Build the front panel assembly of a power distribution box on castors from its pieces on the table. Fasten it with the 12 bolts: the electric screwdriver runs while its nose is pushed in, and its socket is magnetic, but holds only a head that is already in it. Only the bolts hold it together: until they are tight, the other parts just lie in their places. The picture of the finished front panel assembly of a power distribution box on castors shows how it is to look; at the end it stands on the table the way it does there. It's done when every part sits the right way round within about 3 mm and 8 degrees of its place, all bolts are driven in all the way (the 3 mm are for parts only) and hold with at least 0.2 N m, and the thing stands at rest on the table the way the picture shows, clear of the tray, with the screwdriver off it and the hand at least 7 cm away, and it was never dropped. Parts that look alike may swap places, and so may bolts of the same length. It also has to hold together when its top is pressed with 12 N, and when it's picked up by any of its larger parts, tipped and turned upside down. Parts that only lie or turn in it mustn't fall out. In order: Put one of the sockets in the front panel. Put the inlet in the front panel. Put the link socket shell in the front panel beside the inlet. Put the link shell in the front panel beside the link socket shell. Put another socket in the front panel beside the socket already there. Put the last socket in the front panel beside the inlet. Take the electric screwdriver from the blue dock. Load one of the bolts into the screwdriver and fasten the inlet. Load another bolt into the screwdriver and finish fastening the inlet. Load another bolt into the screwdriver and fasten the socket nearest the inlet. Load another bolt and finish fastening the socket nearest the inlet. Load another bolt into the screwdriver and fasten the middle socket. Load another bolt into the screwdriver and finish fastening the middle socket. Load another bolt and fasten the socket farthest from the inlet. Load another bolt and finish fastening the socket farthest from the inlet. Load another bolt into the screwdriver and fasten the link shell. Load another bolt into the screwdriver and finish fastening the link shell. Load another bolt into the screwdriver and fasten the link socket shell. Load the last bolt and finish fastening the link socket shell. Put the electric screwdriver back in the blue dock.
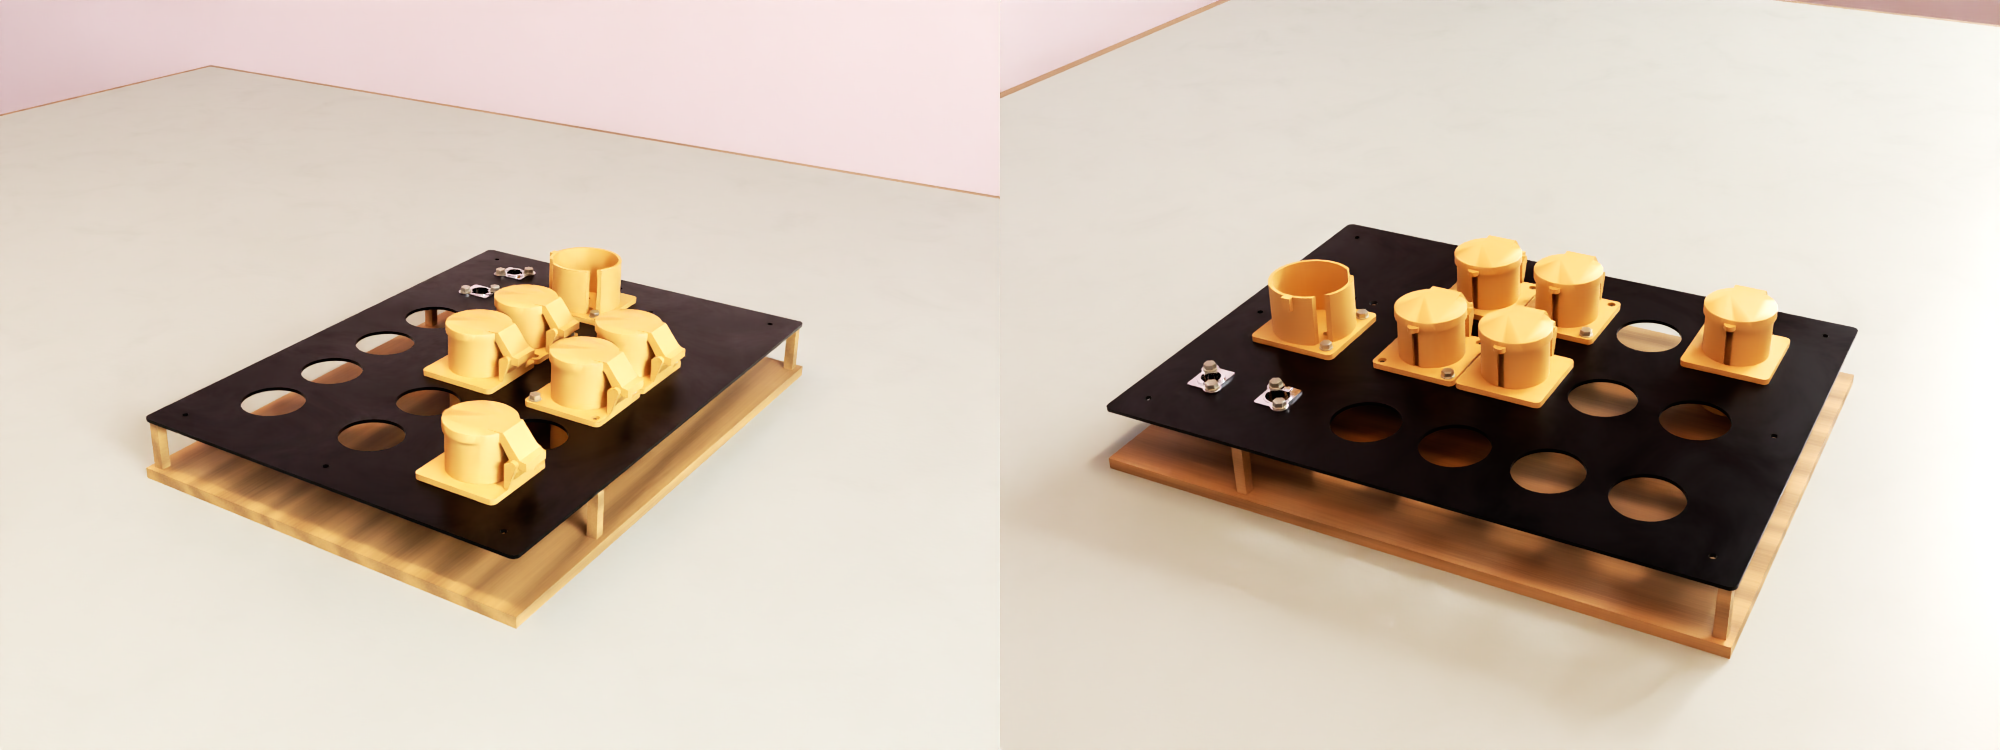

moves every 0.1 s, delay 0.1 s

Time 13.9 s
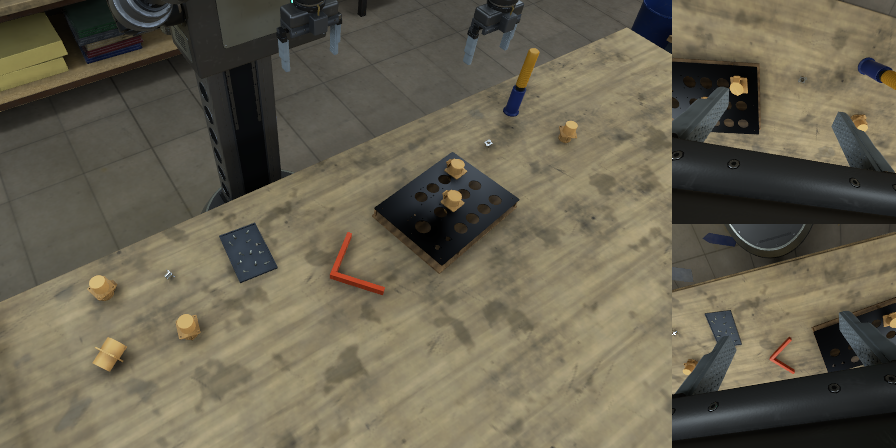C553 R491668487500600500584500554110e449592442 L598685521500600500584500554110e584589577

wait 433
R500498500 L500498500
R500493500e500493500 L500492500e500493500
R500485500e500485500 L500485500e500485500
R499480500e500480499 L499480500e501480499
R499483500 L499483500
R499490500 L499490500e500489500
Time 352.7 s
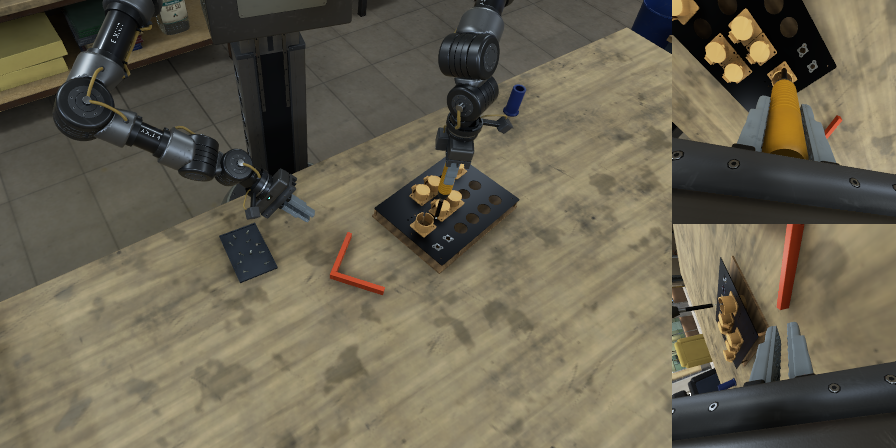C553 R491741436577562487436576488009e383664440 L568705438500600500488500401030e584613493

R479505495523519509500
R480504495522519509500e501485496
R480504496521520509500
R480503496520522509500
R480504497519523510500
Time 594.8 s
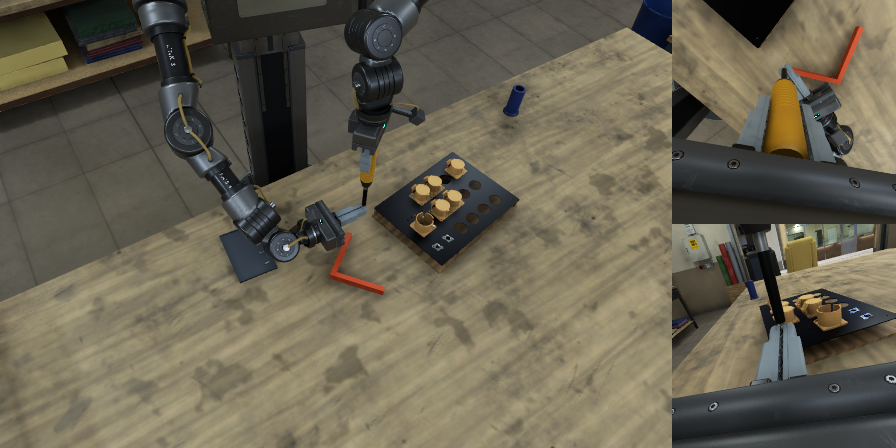C553 R524736439588498548548499412002e427692453 L523698439500600500466500406030e559605483

L500500501
L500497501
R500497501
L500499501
hold
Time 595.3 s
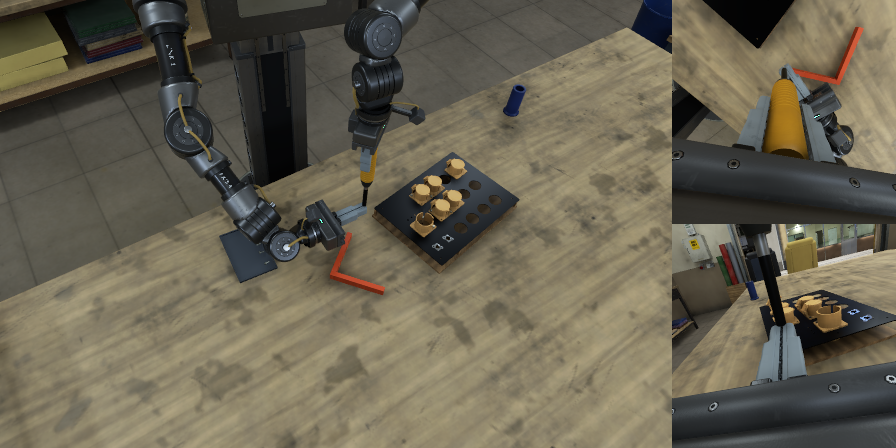C553 R524735439588497548548499412001e427692453 L523697439500600500466500406030e559604484

hold
L500500500
hold
hold
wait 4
R500500500500500500514
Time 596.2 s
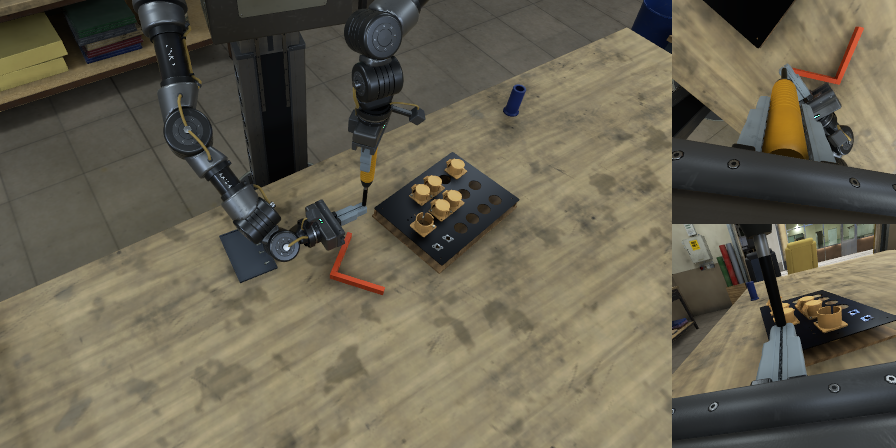C553 R524735439588497548548499412001e426692453 L523697439500600500466500406030e559604484

R500500500500500500509
hold
hold
hold
hold
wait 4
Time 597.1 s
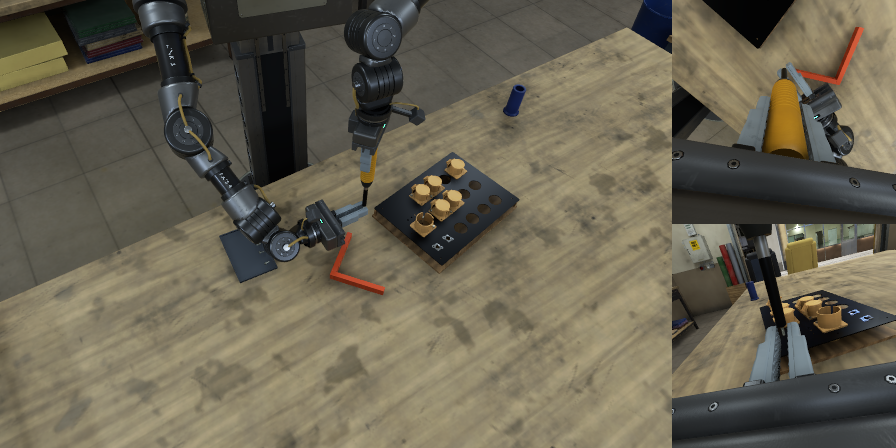C553 R524735439588497548548499412009e427692453 L523697439500600500466500406030e559604483

L499498501
L500496501
L500493500
L500490500
L500490500
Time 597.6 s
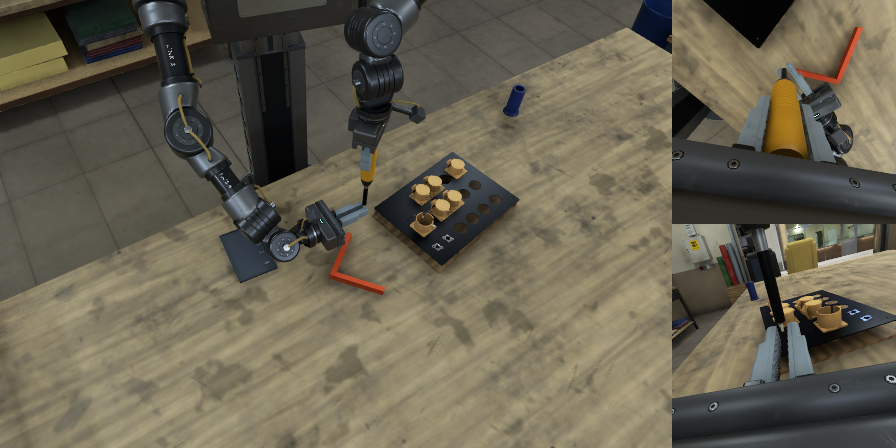C553 R524735439588497548548499412009e427692453 L523696439500600500466500406030e559604484

L500491501
L500494501
hold
hold
L500499500
Le499497501
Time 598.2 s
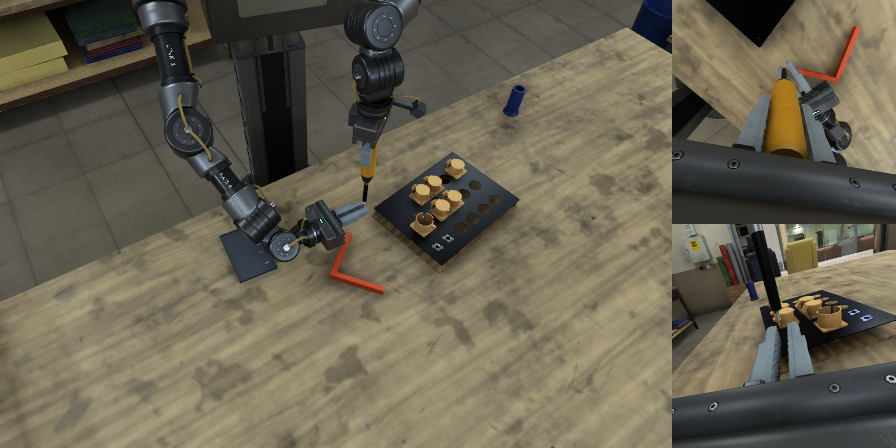C553 R524735439588497548548499412009e427692453 L523693439500600500466500406030e559602484

hold
hold
hold
hold
hold
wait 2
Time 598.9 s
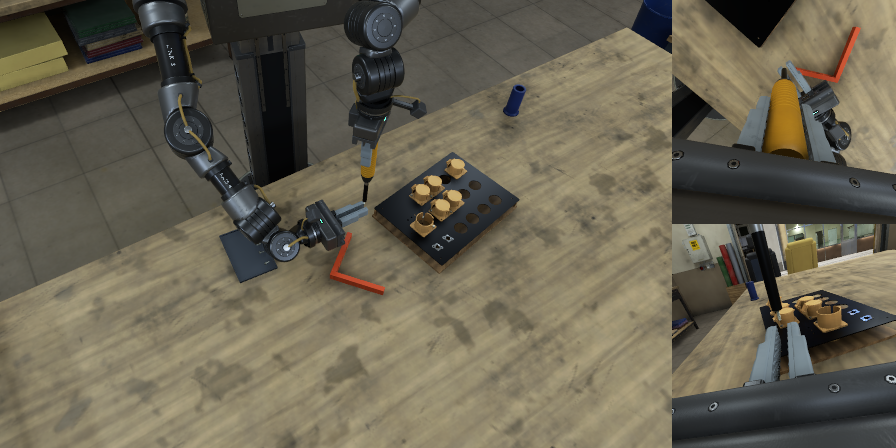C553 R524735439588497548548499412009e427692453 L523693439500600500466500406030e559601485

hold
hold
hold
hold
hold
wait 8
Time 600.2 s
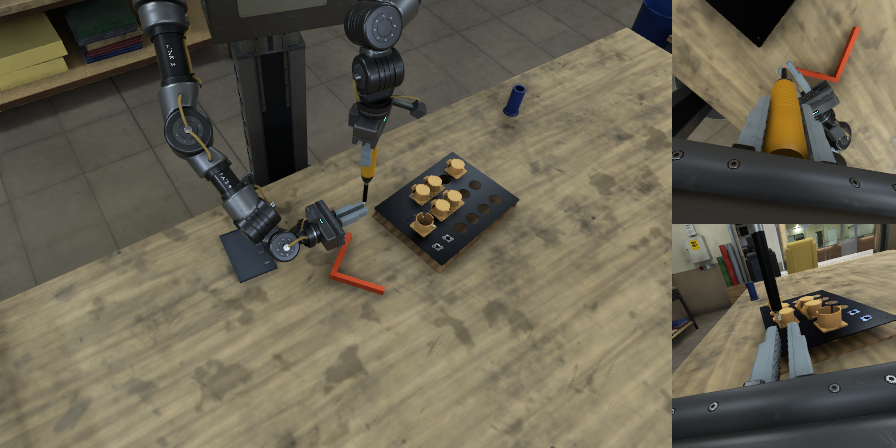C553 R524735439588497548548499412009e427692453 L523693439500600500466500406030e559601485

hold
hold
hold
hold
hold
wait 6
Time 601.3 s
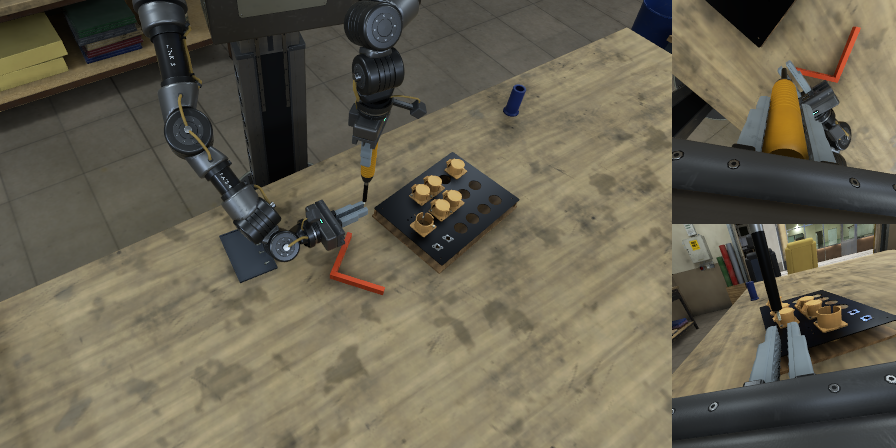C553 R524735439588497548548499412009e427692453 L523693439500600500466500406030e559601485

hold
hold
hold
hold
hold
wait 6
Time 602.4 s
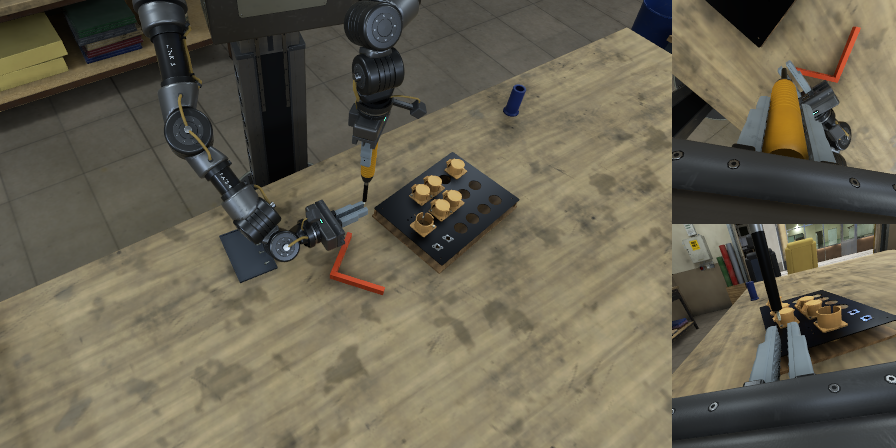C553 R524735439588497548548499412009e427692453 L523693439500600500466500406030e559601485

hold
hold
hold
hold
hold
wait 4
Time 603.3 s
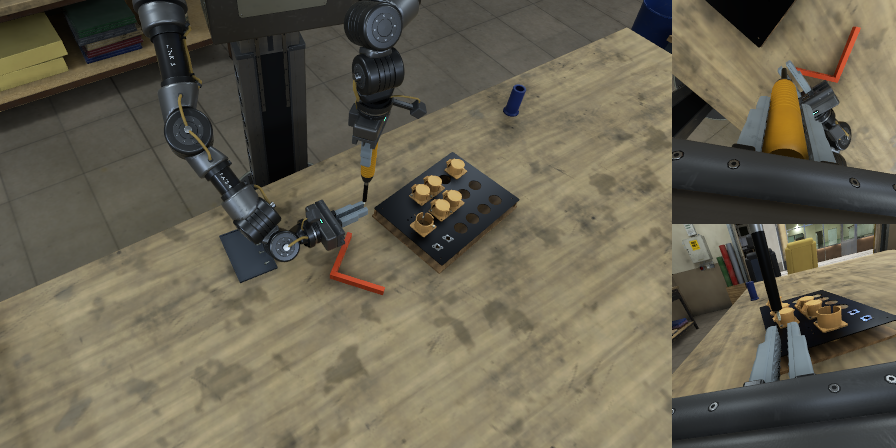C553 R524735439588497548548499412009e427692453 L523693439500600500466500406030e559601485

hold
hold
hold
hold
hold
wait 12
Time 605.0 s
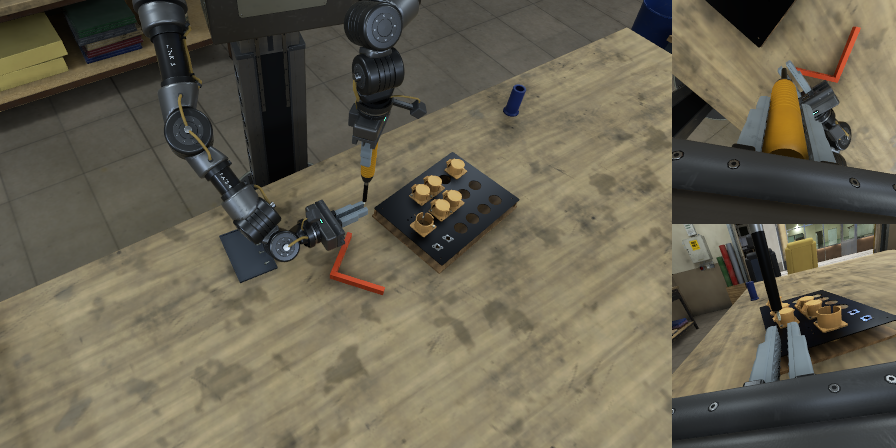C553 R524735439588497548548499412009e427692453 L523693439500600500466500406030e559601485

hold
hold
R497499499 L503498502
R492500496 L507498505
R487501493502501502500 L517498510500499500500
R483502491507501507500 L527498516
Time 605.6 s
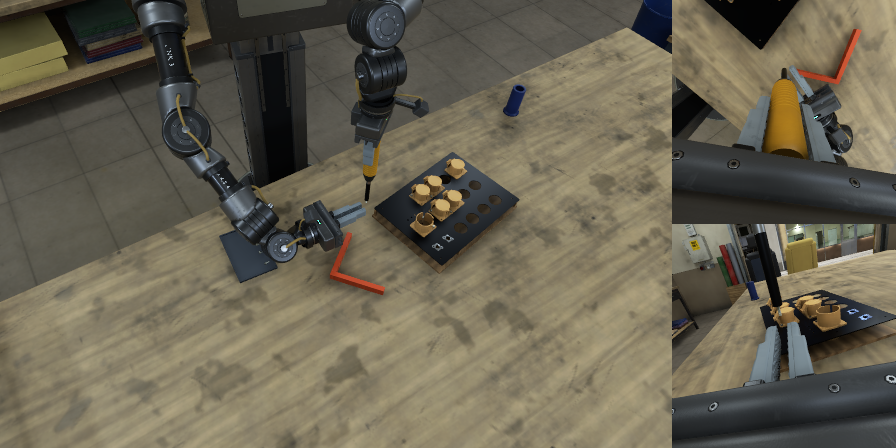C553 R522735438588497548548499412009e426692453 L525693440500600500466500406030e560601485

R482502492512502513500 L538500522500497500500
R484503494516504518500 L545503527500495500500e542498524
R486504497518505521500 L548505529500493500500
R486504497520505523500 L549506529500493500500
R487503496520504523500 L548506529500494500500e541502530
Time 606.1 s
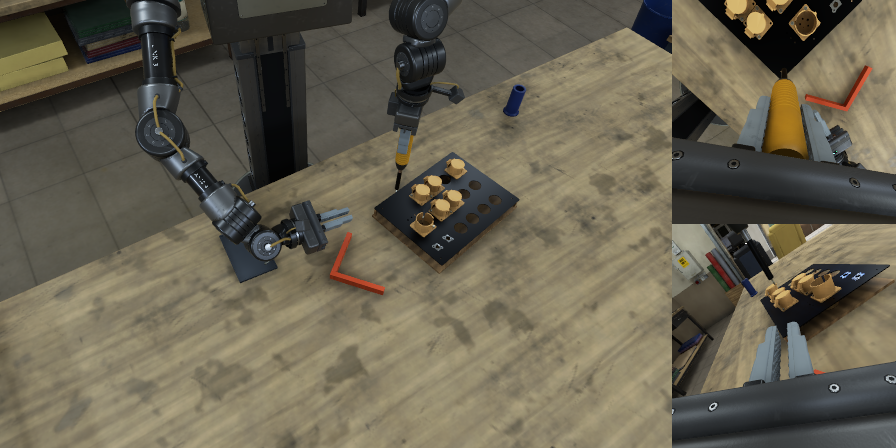C553 R514737435590509543538533414009e414690449 L545695451500600500473500404030e579600495

R486504497520504523500 L549507529501494500500
R487504497520505522500 L550507530501493500500
R486505497520506523500 L549507529500493500500
R486503497519507522500 L543509526500494500500e529506532
R485503497519508523500 L536514521500495500500
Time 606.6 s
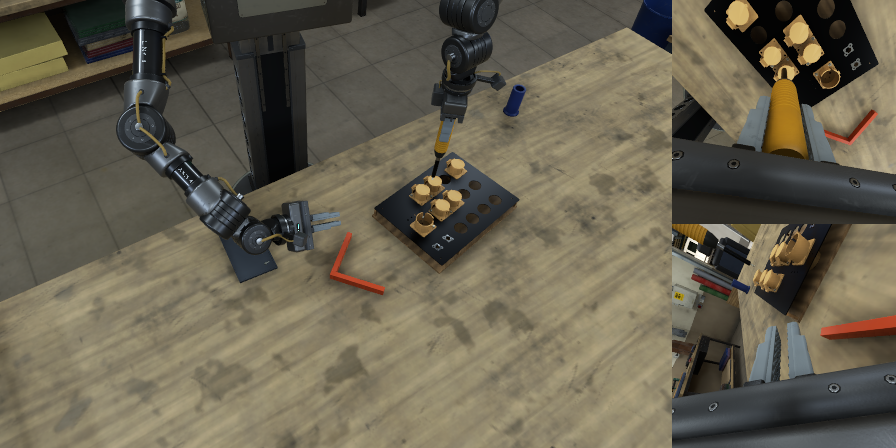C553 R508739433586528542511571430009e407686447 L569699465500600500485500401030e599603510

R485504497518509523500 L524519514e517519514
R485504497518509522500 L511522506
R485505496517511522500 L503522501
R485505496516512523500 L499518499
R485503497515513523500 L497513500
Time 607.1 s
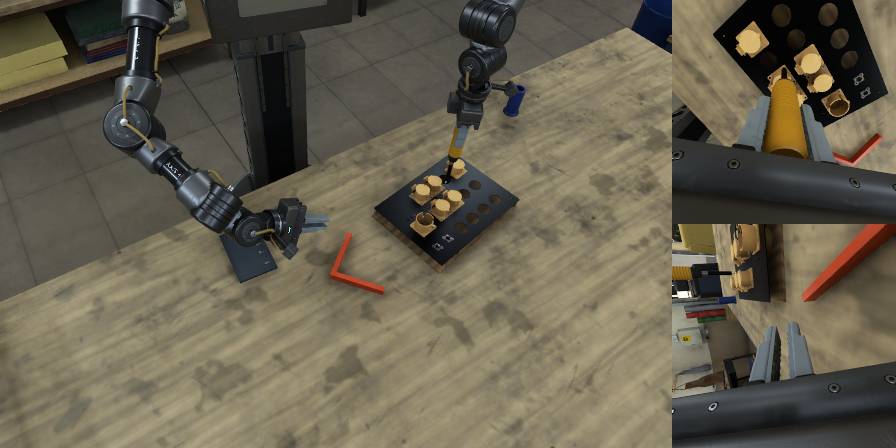C553 R500741432579547540470586458009e402682445 L578709470499600500488500401030e606611517

R484503497514514523500 L497508500
R484504497513514522500 L498504500
R484505496513515523500
R484505496512517523500 L500500500
R484504496511518522500
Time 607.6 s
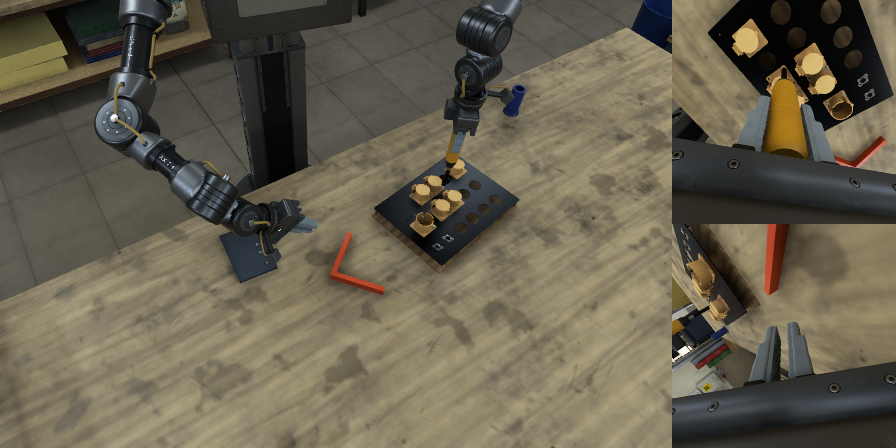C553 R493743430566566535432573490009e400679443 L577712469500600500488500401030e606614515

R483504496509519522500 L500499501
R483504496508519522500
R483503496507521521500
R483504496506522520500
R482504495505523520500
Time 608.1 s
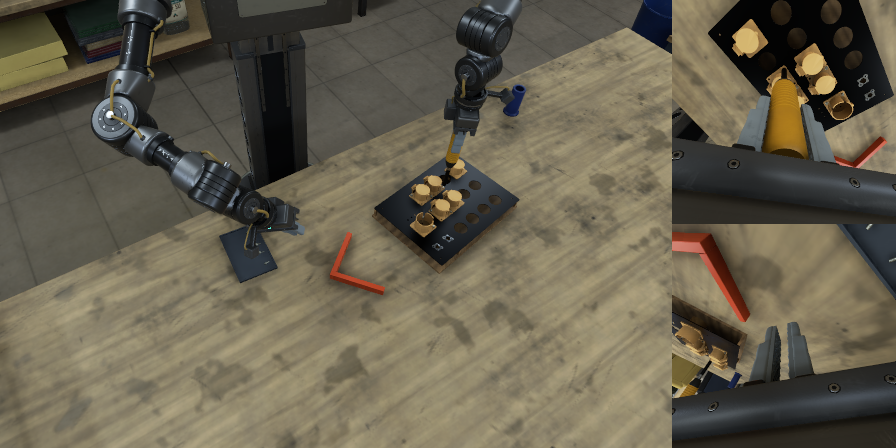C553 R484745428550583527414543527009e400677442 L577713470500600500488500401030e606614515

R481504495503523519500e501492496
R482503495501524518500e500486494
R481503495500525518500e501483493
R481503494499525517500e504480492
R481503494497526517500e507478491
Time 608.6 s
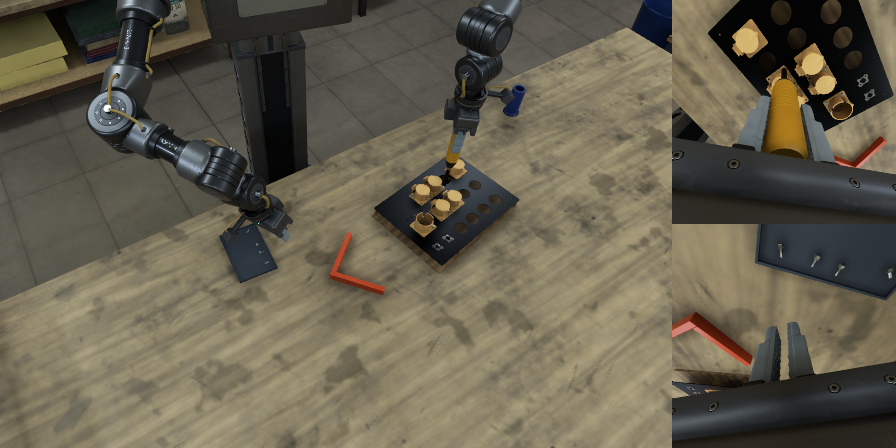C553 R475747426530594514424515563009e400672440 L577713470500600500488500401030e606614515

R481503495496525517500e512478492
R482503496497525517500e517480493
R483506496497523515500e519483494
R485509496497520513500e520487496
R489511497498513509500e516492499
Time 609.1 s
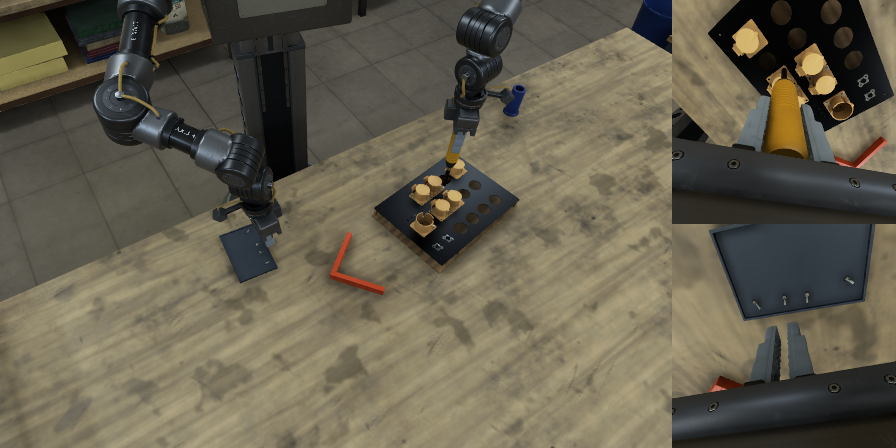C553 R466750423506600501454502589009e406662436 L577713470500600500488500401030e606614515

R494513499499507505500
R498512501e506501501
R499507501
hold
hold
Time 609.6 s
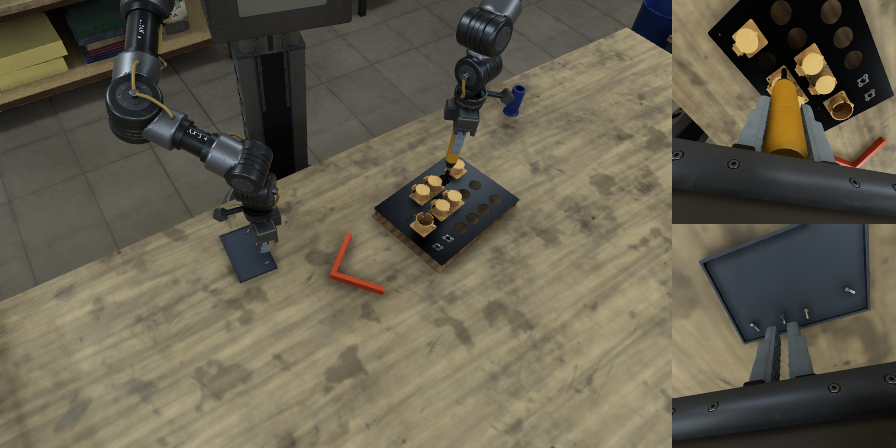C553 R464755423500600500462500593009e411661436 L577713469500600500488500401030e606614515

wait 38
R499500500
R496502499 L500501501
R493504497 L500503502
R490506496 L499503501
R490507496
R492506497
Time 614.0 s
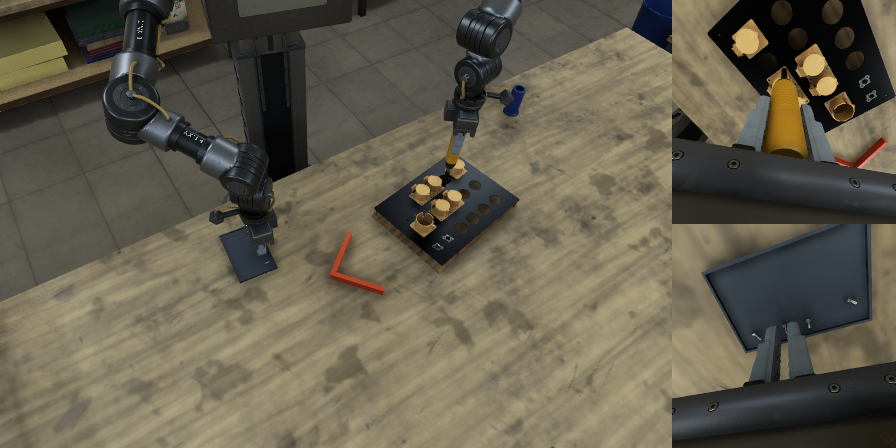C553 R461756422500600500462500592009e409661436 L577714470499600500488500401030e607615515

R496505498 L500499500
R498505500
R499505501
R500504501
R500503500 L499499500
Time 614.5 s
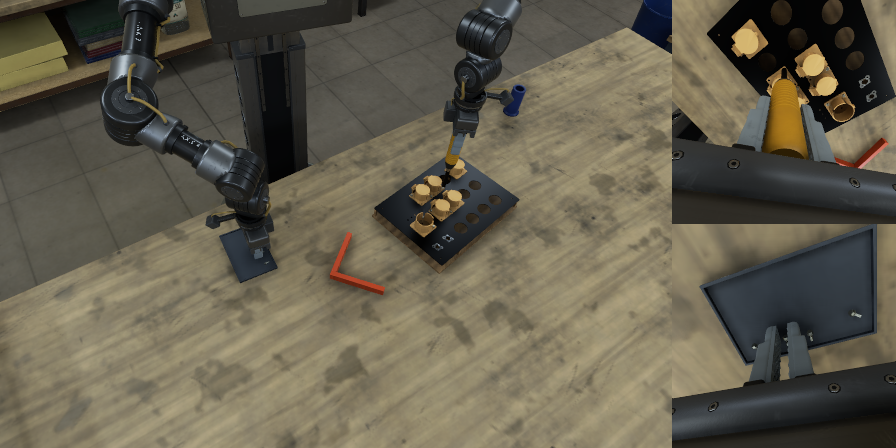C553 R460759421500600500462500592009e407663436 L577714470499600500488500401030e607615515

R500502500
hold
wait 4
R500500500500500499497 L500500500
L500501500
R499500500500500500500 L499503501
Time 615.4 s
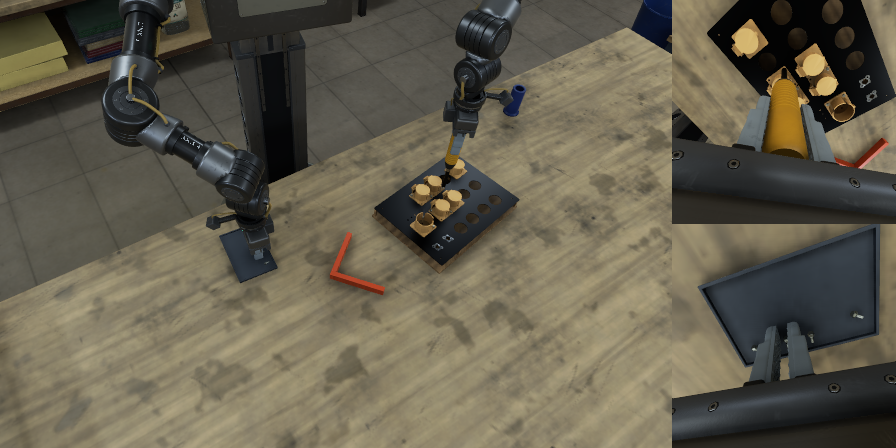C553 R460760421500600500462500592009e408663437 L577714470500600500488500401030e606615515

L499503500
L500503500
hold
R499500500
R497500500
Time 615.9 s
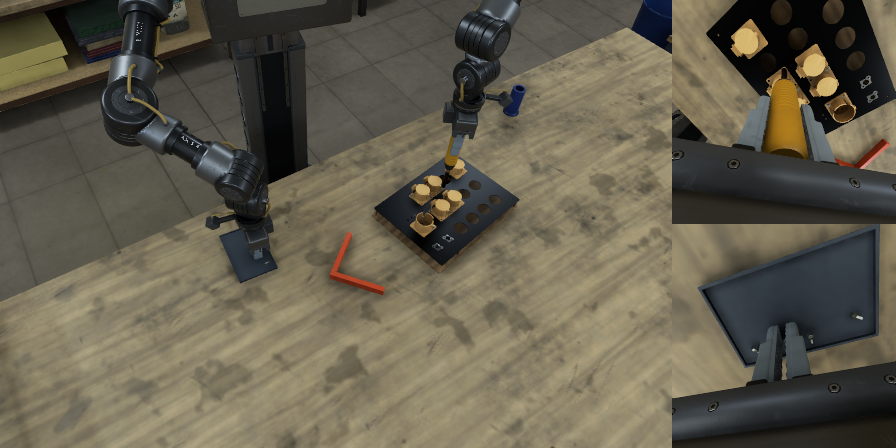C553 R459760421500600500462500592006e407663437 L577715470500600500488500401030e606616514

R495500500
R494500500
R495501500500500500504
hold
R499500500
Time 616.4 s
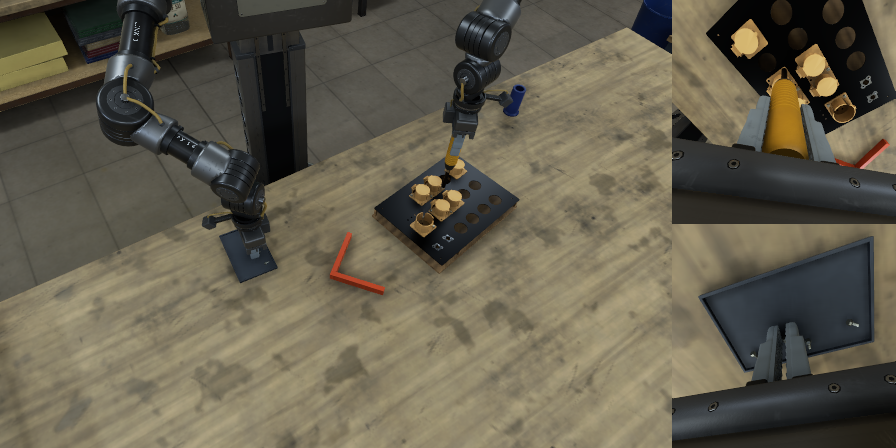C553 R457760421500600500462501592007e405663437 L577715470500600500488500401030e606616514

hold
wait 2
R500499500
R500496500
R503493501
R508490502
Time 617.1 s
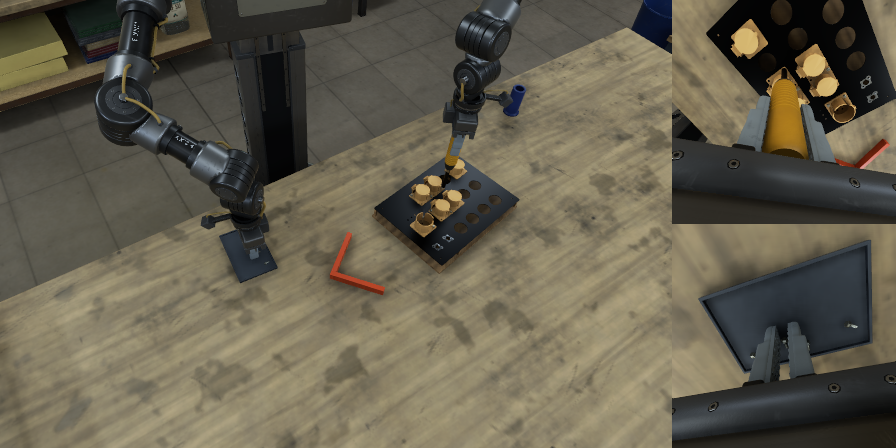C553 R457759421500600500462500592010e405663436 L577715470500600500488500401030e606616514

R511490504
R512490505
R508493504
hold
hold
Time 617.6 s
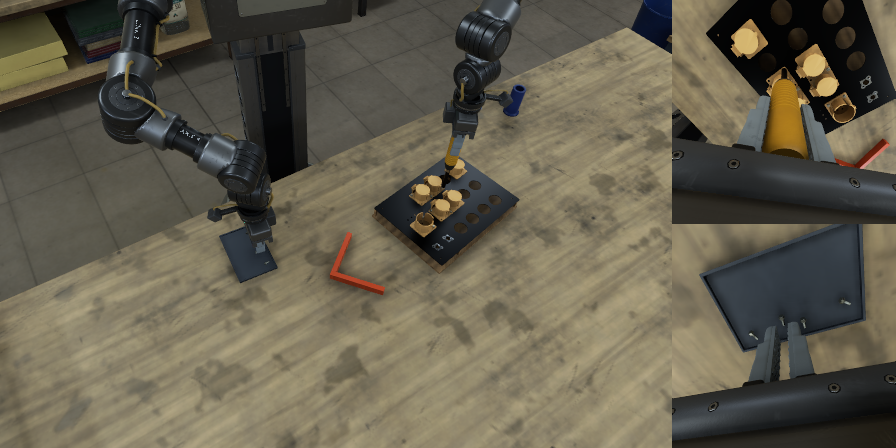C553 R461755423500600499462501592010e408661436 L577715470500600500488500401030e606616514

hold
hold
R501500500
hold
hold
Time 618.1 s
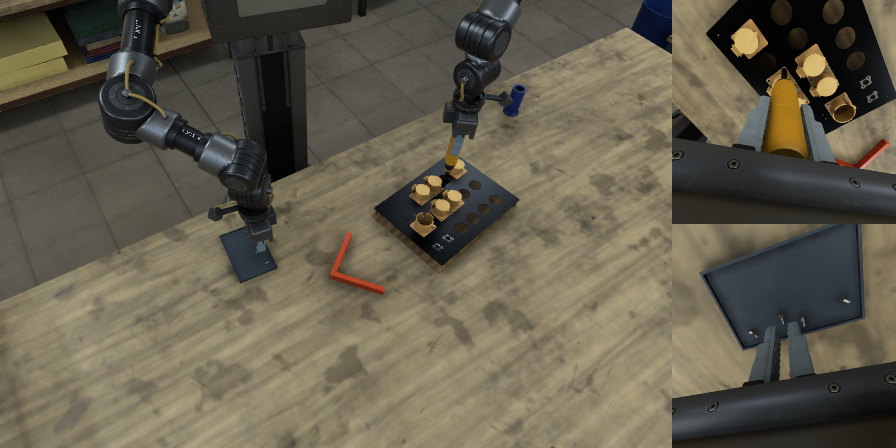C553 R462754423500600500462500592010e408661436 L577715470500600500488500401030e606616514

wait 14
R500503500500502500500
R501507500500504500500
R501510500500505500500
R501510499500504500500
R501508499500503500500
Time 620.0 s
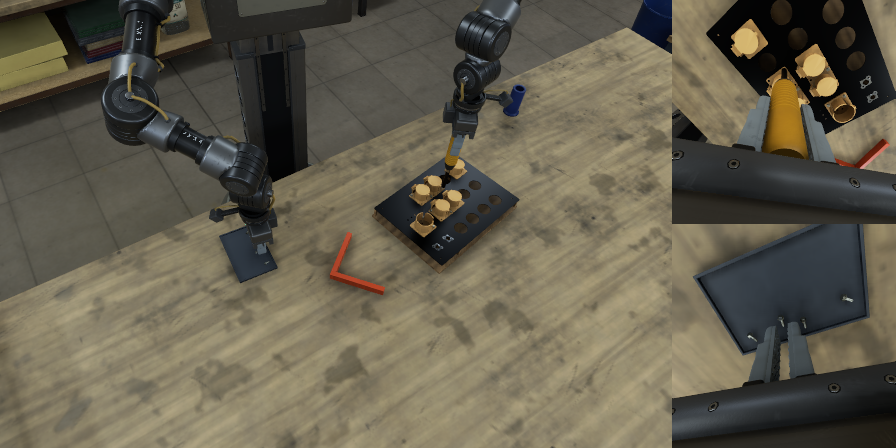C553 R462757423500600500467500594010e408662436 L577715470500600500488500401030e606616514

R501506499
R501505499
R500505500
hold
hold
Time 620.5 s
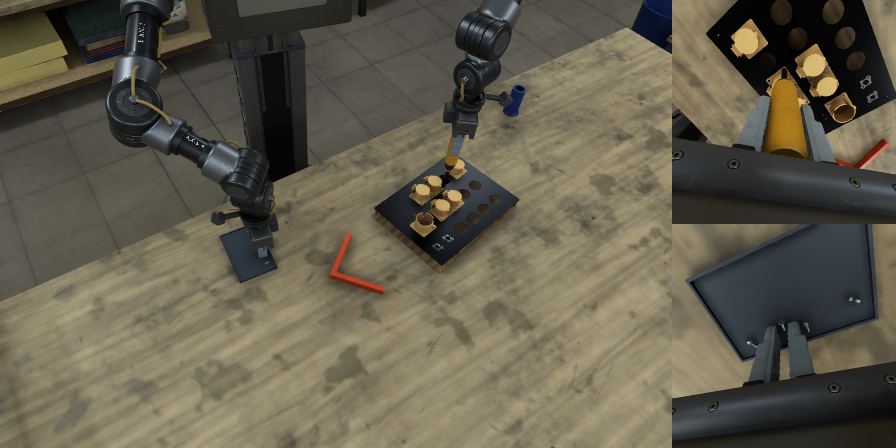C553 R462760423500600499468501595010e409665437 L577715470500600500488500401030e606616514

hold
hold
hold
R500502500500500500490
hold
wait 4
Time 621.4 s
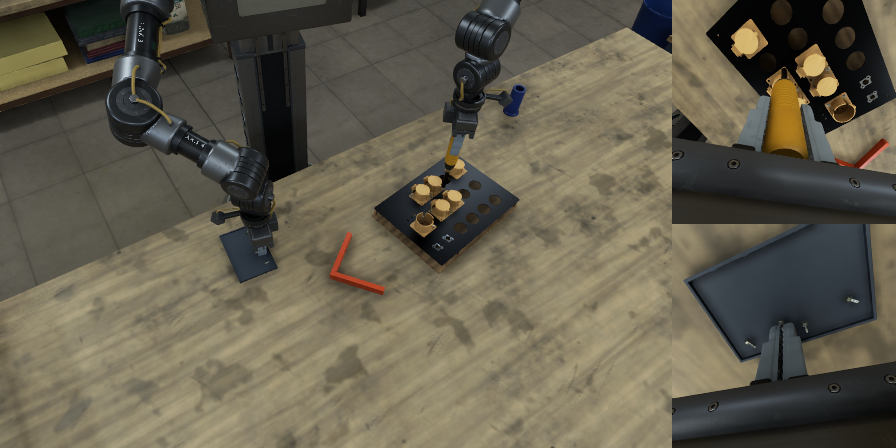C553 R462760423500600500468500595001e409665437 L577715470500600500488500401030e606616515

hold
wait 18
R500500500 L500503500
R500495499 L500504500
R500487499500499500500 L500505500
R501478500500498499500 L500505500
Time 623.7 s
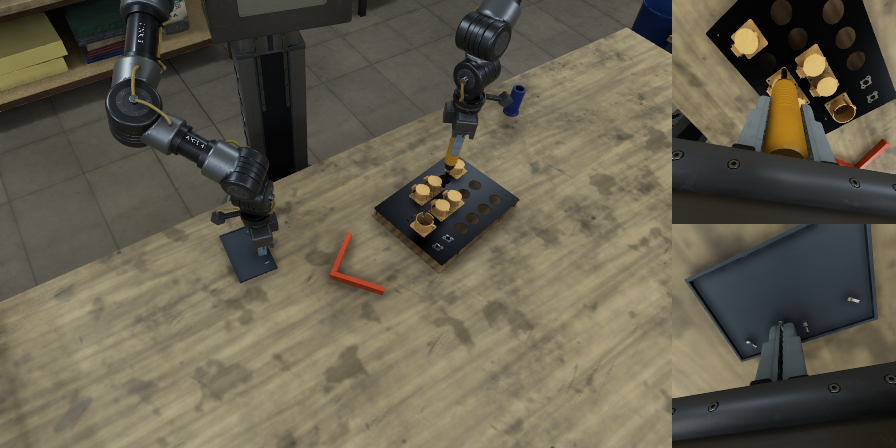C553 R462759423500600499468501595001e409664437 L577715470500600500488500401030e606616514

R505475501499495498500
R509478502497489495500 L500505501
R513485503495484492500e487489497
R515491504494481490500
R517495504494480489500 L500504500
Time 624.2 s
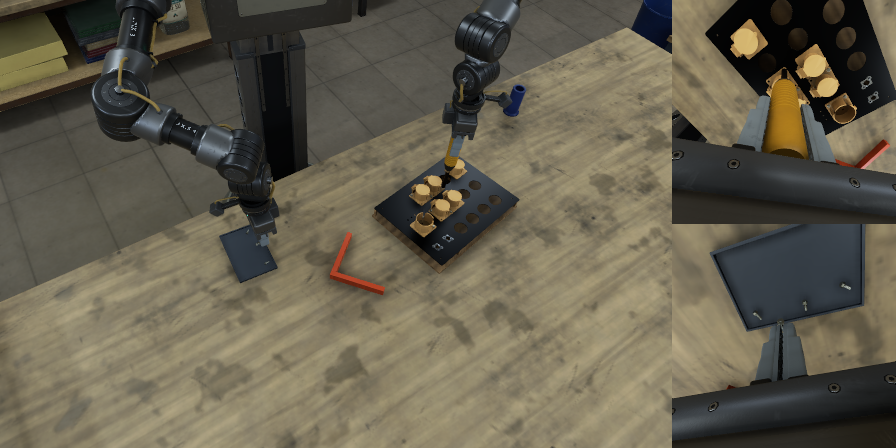C553 R465749423507600496456507590001e405658435 L577716470500600500488500401030e606616514

R517496504494480489500
R517497504494479489500 L500505500
R516498504494479490500
R516498505494480490500
R516498505493480490500
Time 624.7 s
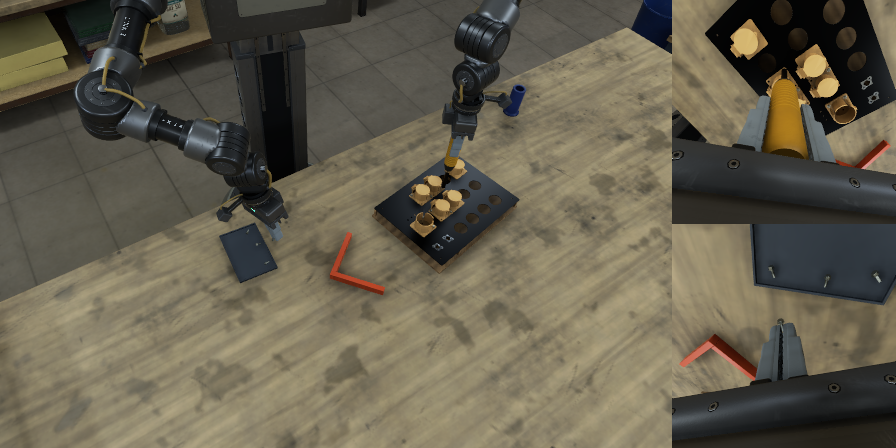C553 R473747426527596491431526567001e398659436 L577716470500600500488500401030e606617514

R517497505492480489500 L500505500
R517497504491481490500
R518497505490481490500
R518496505489481490500
R518496505488482490500
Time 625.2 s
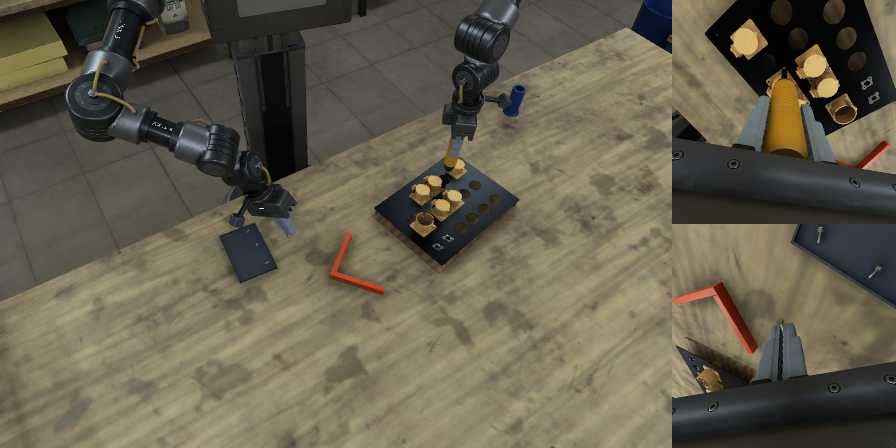C553 R482746428545589490419546536001e392662437 L577716470500600500488500401030e606617514

R518496506487483490500e493506503 L500505500
R518497506486484490500
R518496505485484491500
R518496505484485491500
R518496505483486491500
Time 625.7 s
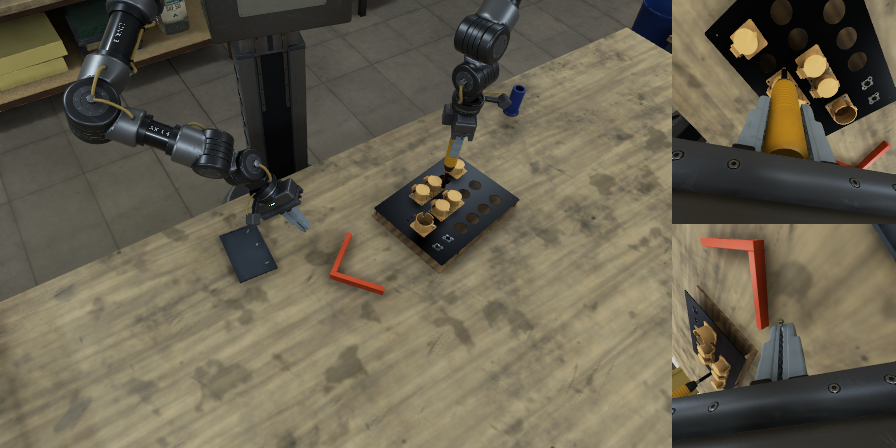C553 R490743431562577486422563499001e389666439 L577716470500600500488500401030e606617514

R518496505483487491500 L500505501
R518496505482488491500
R519496505481489492500
R519496505480490493500
R519495505479491493500
